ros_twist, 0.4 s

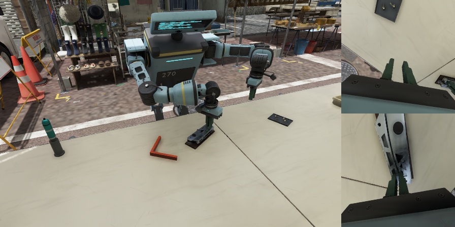R 526 31 811, 1 0 -100, -87 -50 -1, 6. L 456 340 893, 0 0 -100, 53 -85 0, 24. Base. Camera 1265 -419 1413, -81 26 -52, 32 95 -3

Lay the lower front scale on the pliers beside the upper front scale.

right_twist: {linear: {x: 0.000, y: 0.000, z: 0.000}, angular: {x: -0.01, y: 0.02, z: 0.00}}
right_gripper: {position: 0.021}
left_twist: {linear: {x: 0.000, y: 0.000, z: 0.000}, angular: {x: 0.00, y: 0.00, z: 0.00}}
left_gripper: {position: 0.024}
cmd_vel: {linear: {x: 0.000, y: 0.000}, angular: {z: 0.000}}
